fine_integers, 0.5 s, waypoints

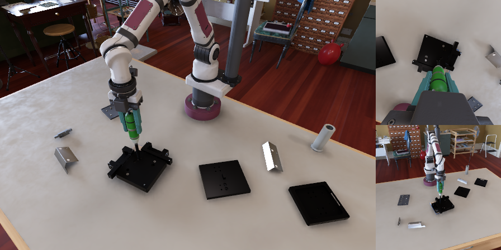R 408 2 185, 0 0 -100, 42 -91 1, 31. Camera 693 424 652, -59 -43 -68, -60 80 1
40782,170,18481,30629,6781,60,3101

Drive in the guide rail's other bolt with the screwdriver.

40764,135,18097,30591,6792,65,47
